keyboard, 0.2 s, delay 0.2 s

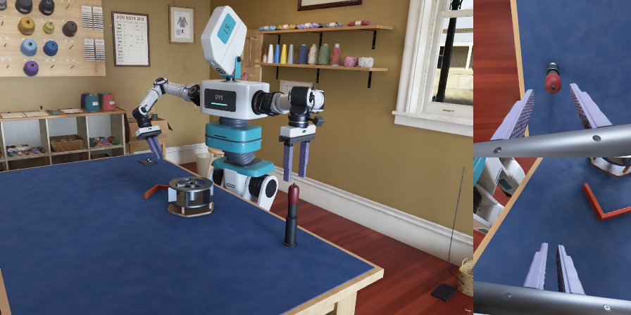R -387 517 1910, 45 83 -34, -62 1 -78, 17. L 201 375 1194, 0 100 0, -73 0 -68, 66. Base. Camera 622, 1 26 97, 100 -3 0

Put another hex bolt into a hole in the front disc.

R> a20 f5 w42 i3 q1 j3
